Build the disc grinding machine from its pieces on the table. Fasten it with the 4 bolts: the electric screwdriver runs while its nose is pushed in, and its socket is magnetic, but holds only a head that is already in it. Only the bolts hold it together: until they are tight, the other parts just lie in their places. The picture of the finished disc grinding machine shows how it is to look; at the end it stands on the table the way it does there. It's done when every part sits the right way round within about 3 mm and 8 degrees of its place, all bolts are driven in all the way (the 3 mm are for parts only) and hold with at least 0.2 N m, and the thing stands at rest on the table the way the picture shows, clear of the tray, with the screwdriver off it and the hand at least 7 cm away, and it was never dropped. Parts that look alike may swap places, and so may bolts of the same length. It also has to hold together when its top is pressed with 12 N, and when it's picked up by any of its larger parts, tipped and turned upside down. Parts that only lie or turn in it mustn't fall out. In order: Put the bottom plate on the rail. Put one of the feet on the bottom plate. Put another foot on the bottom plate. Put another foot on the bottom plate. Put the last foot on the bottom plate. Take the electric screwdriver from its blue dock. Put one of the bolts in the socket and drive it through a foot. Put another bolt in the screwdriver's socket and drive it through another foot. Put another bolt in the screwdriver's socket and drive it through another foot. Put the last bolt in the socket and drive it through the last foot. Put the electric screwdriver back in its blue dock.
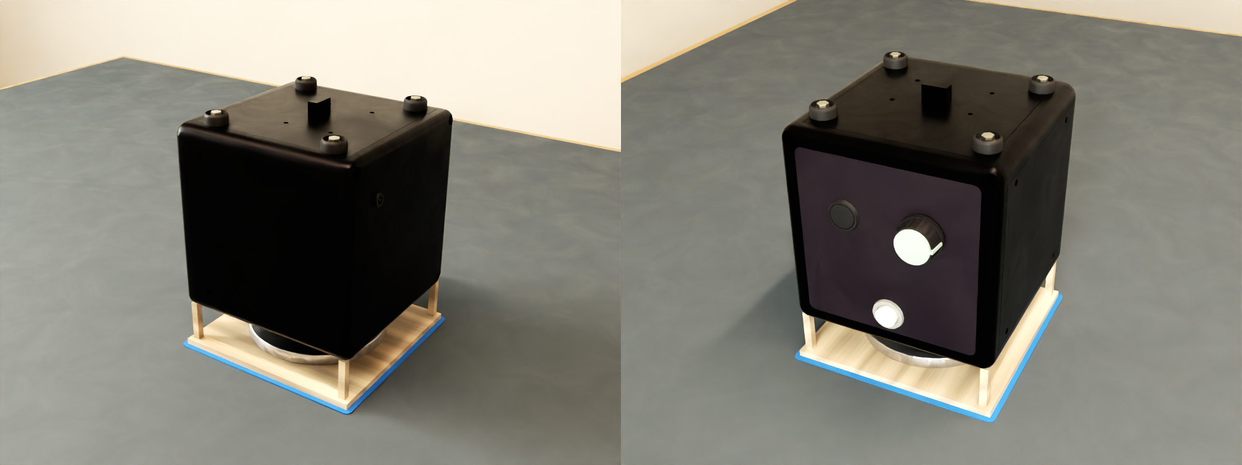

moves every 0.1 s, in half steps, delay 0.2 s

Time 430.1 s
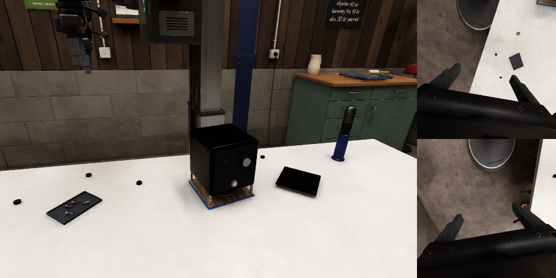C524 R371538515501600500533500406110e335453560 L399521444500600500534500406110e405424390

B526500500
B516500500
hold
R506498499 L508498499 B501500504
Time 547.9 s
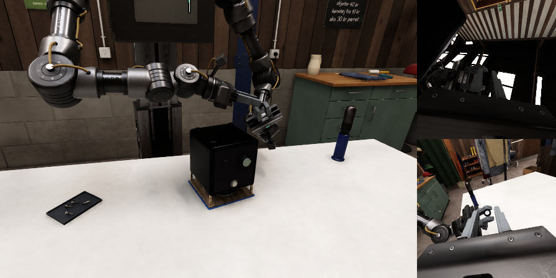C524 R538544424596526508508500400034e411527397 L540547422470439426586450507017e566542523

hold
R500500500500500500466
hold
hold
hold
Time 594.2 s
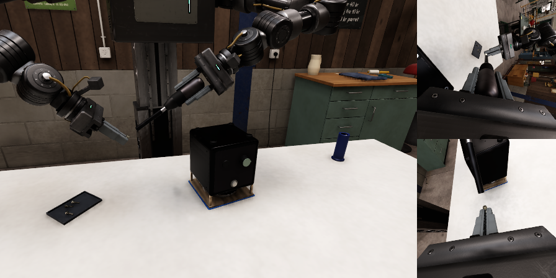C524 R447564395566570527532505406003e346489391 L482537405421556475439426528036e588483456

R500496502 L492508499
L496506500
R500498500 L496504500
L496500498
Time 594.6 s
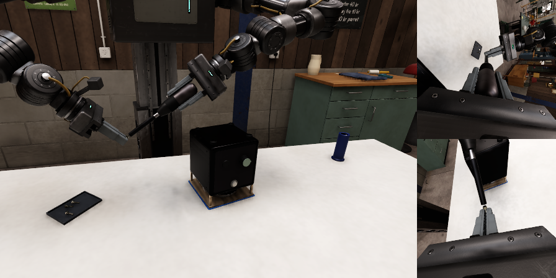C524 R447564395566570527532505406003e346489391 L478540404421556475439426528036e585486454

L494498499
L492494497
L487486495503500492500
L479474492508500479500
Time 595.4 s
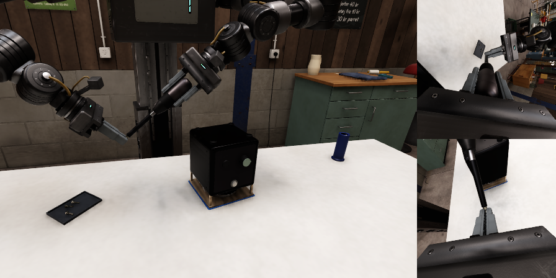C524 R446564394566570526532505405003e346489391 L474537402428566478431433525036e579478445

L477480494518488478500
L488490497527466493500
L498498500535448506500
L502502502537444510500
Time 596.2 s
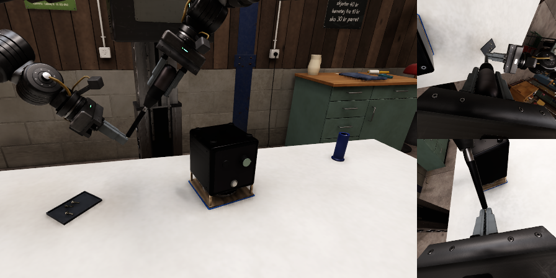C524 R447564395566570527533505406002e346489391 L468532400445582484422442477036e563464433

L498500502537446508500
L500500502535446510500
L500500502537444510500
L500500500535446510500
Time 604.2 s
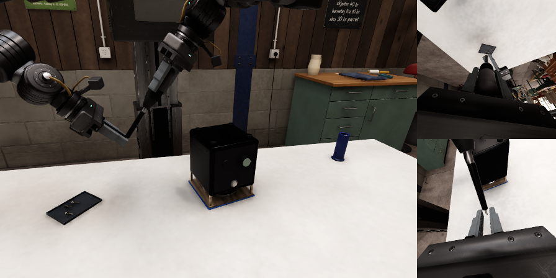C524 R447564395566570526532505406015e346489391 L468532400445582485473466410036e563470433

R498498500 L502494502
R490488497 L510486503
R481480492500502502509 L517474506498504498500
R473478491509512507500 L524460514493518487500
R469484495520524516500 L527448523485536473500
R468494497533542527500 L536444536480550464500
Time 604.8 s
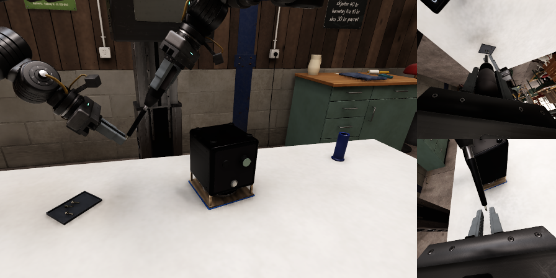C524 R445562394566570526532505405015e344488392 L469530400446583485472465410036e564468434

R468502499540556536500 L545448548480558460500
R466510500544568540500 L556456556483562457500
R466516502543572542500 L561464562488564459500e479404508
R466524502542574540500 L557476562492568459500
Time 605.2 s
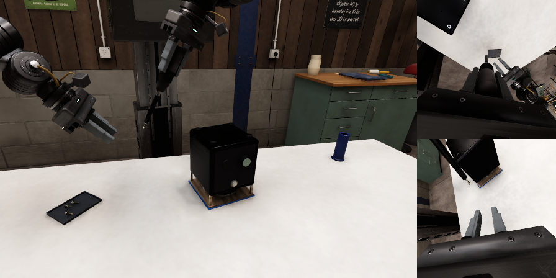C524 R439561393561576524505527404024e342485393 L476521406460591489441465427036e562451433

R466528500538576540500 L550486559494568460500e461408510
R464534498536578538500e507502493 L533496547498568464500e444420502
R464540498534582537500 L520504536502562466500
R464544498530582535500 L508510521503546476500
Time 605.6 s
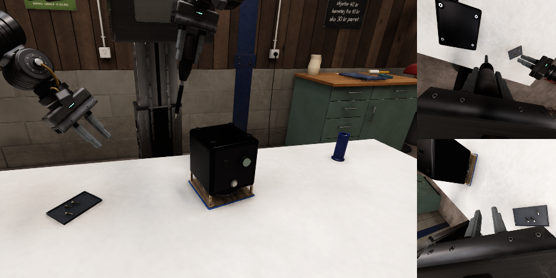C524 R432565393549585520452546425024e342485393 L486516418483598494409482463036e557434434

R466548498528584535500 L503512512502528484500
R469548495524584534500 L502508504501512494500
R471550495522586534500
R471552495519588532500e523522492
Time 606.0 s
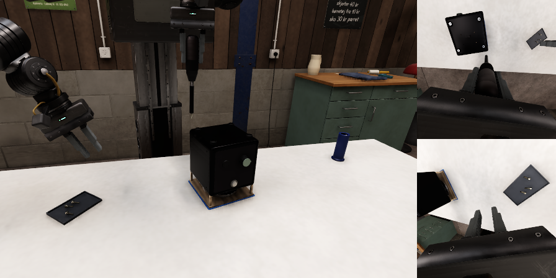C524 R425573392537592515412540473024e343487392 L489517423499600499400499495036e546427433

R473554495515588531500 L500498502
R473554495511590529500
R477554494509590527500
R479552492507592525500
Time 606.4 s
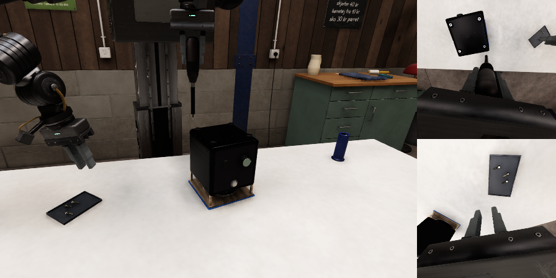C524 R420583391524597509407520532024e348491391 L489518423500600499400500496036e546427432

R483550492503590524500
R487544493498588522500e537532492
R489542495496580521500
R491536495497558514500
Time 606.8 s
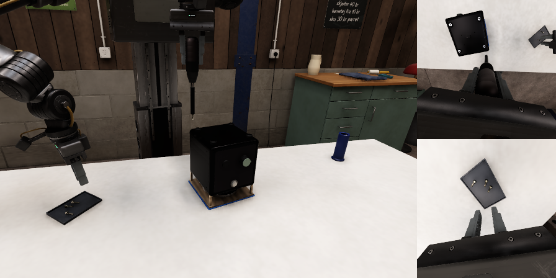C524 R416594389510599504441503581024e353498390 L489518423500600499400500496036e546427432

R494530497499532508500
R496518498
hold
hold
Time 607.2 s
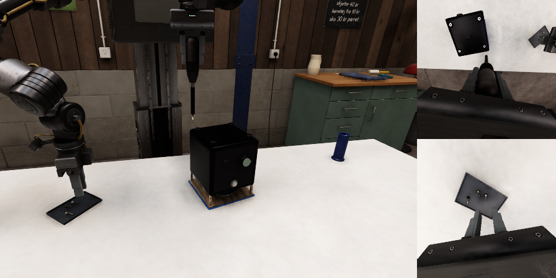C524 R414601388501600500478500598024e359503390 L489518423500600499400500496036e546427432

hold
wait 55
R498504500500500500490 L504498496
R494514501 L508500485
R488522501 L517502472
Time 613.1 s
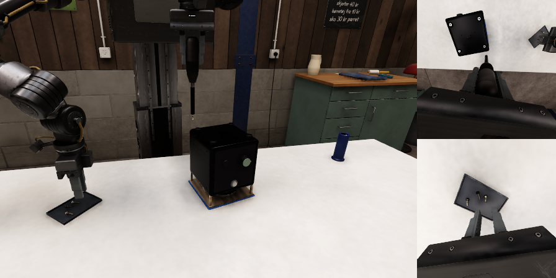C524 R414602388500600500479500598024e359504390 L489518423500600499400500496036e546427432

R486524501500498500500 L522504461
R490524501 L520508464
R496522500 L512514479
R500518500 L503514494
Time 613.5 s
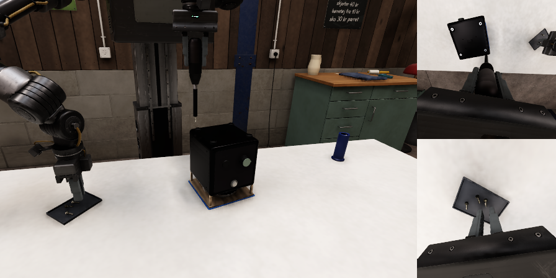C524 R412605388500600500478500598014e358505391 L492519419500600499400500496036e548428432

R498516500 L500510500
R498512502500500500486 L500506502
L500504502
L500502502
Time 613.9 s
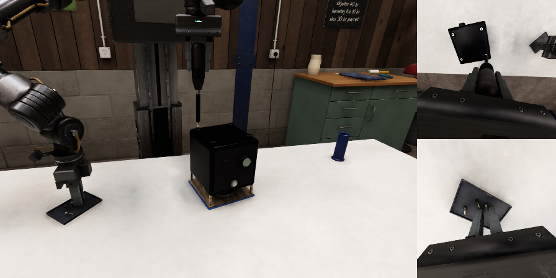C524 R411609388500600500478500598014e359507392 L493522416500600499400500496036e548430432

hold
hold
L500498500
hold
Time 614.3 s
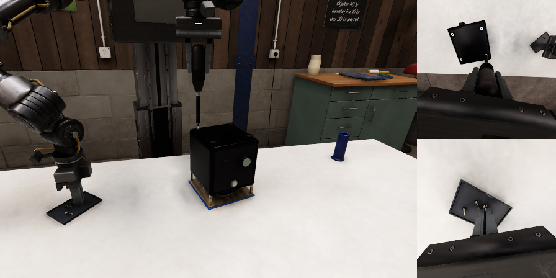C524 R411610388500600500478500598003e359507392 L493523416500600499400500496036e548431432

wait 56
L500502500
L500504500
L500504500
L500502500
L500502500
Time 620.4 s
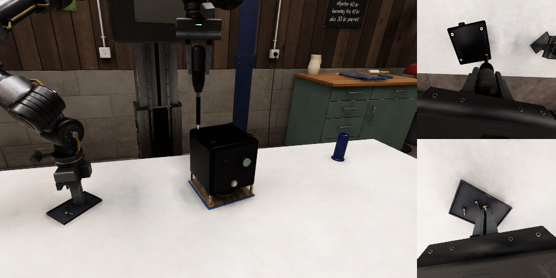C524 R411610388500600500478500598003e359507392 L494523416500600499400500496036e548432431

hold
L498502500
L498502500
L500504500
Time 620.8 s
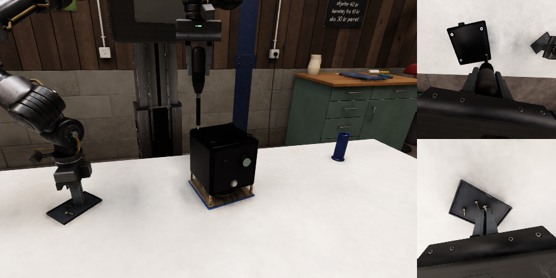C524 R411610388500600500478500598003e359507392 L494524416500600499400500496036e548432431

hold
L500502502
L500502502
L500504500
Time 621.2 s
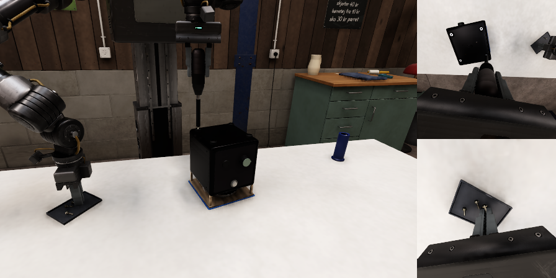C524 R411610388500600500478500598003e359507392 L493525415500600499400500496036e548433431

L500504500
L500502500
L500504500
L500506500
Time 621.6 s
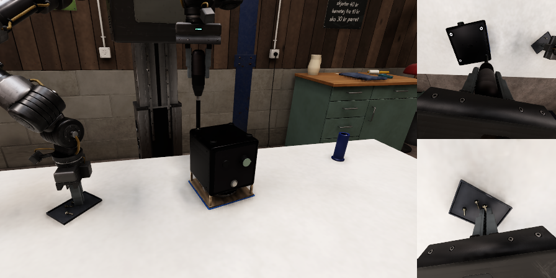C524 R411610388500600500478500598003e359507392 L493526416500600499400500496036e548434431

L500508500
R500500500 L500498500
hold
hold
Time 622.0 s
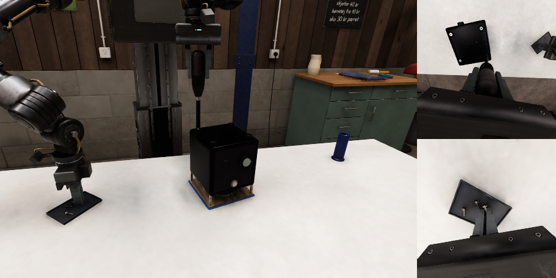C524 R411610388500600500478500598003e359507392 L493526416500600499400500496036e548434431

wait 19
L500502500
L500506500
L500508500
hold
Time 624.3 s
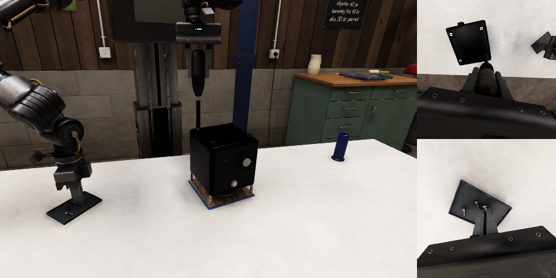C524 R411610388500600500478500598003e359507392 L493526416500600499400500496036e548434431

L502506500
L502508500
hold
hold
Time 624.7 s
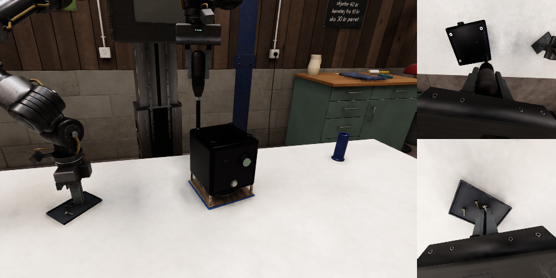C524 R411610388500600500478500598003e359507392 L493526416500600499400500496036e548434431

L500508500
hold
hold
L502508500
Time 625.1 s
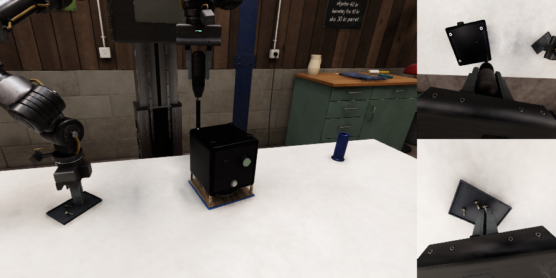C524 R411610388500600500478500598003e359507392 L493527416500600499400500496036e548434431

hold
hold
L500508500
hold
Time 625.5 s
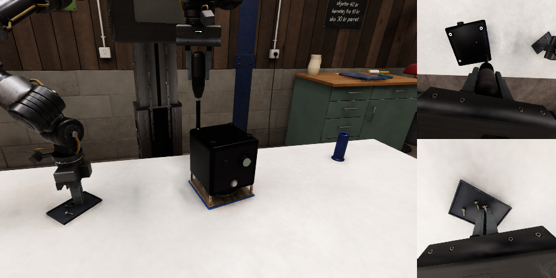C524 R411610388500600500478500597003e359507392 L494527416500600499400500496036e548435430

L500510500
hold
hold
hold
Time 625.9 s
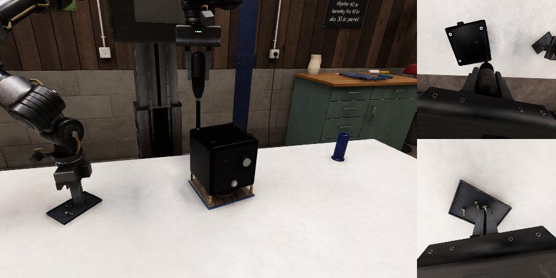C524 R411610388500600500478500598003e359507392 L493527416500600499400500496036e548435430

hold
hold
hold
L502510500
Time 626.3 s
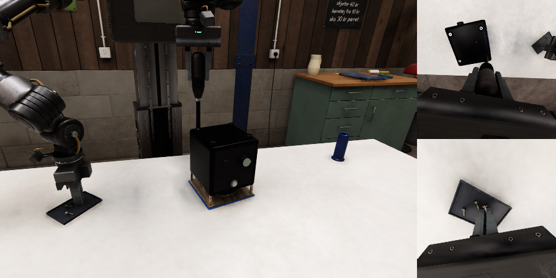C524 R411610388500600500478500598003e359507392 L493527416500600499400500496036e548435430

hold
hold
hold
hold
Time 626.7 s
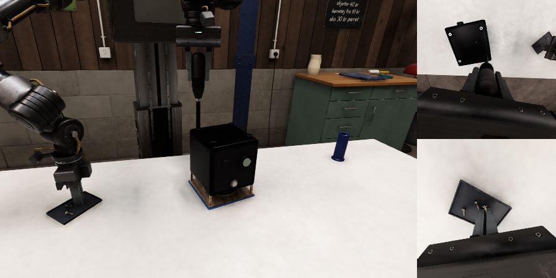C524 R411610388500600500478500597003e359507392 L493527416500600499400500496036e548435430

hold
hold
L500510500
hold
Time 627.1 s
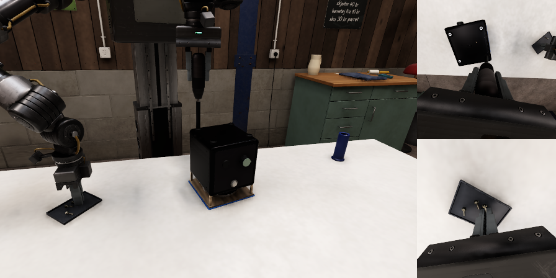C524 R411610388500600500478500598003e359507392 L493528416500600499400500496036e548435430

hold
hold
hold
L502510500
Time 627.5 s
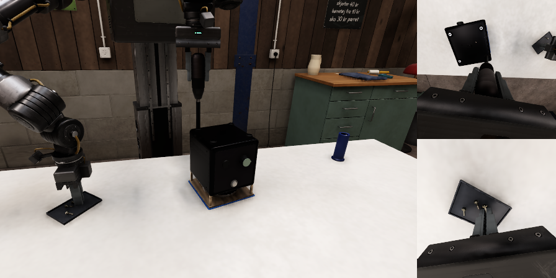C524 R411610388500600500478500598003e359507392 L493528416500600499400500496036e548435430

hold
hold
hold
hold
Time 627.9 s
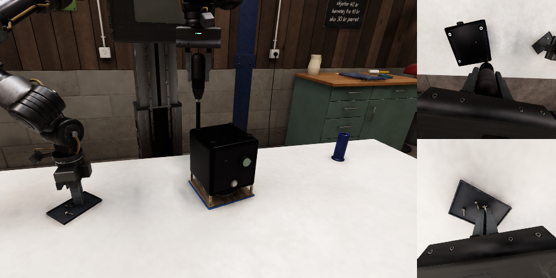C524 R411610388500600500478500597003e359507392 L493528416500600499400500496036e548436430

hold
L500510500
hold
hold
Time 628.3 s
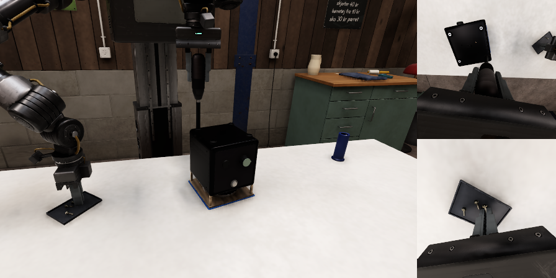C524 R411610388500600500478500598003e359507392 L493528416500600499400500496036e548436430

hold
hold
hold
Le523608486
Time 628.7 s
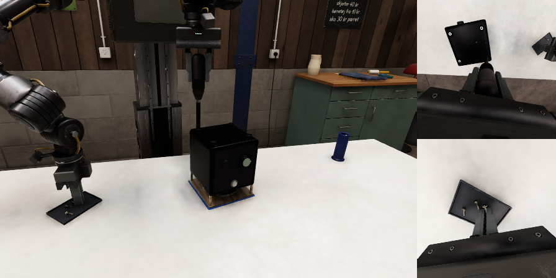C524 R411610388500600500478500597003e359507392 L493528416500600499400500495036e548436430

hold
hold
hold
hold
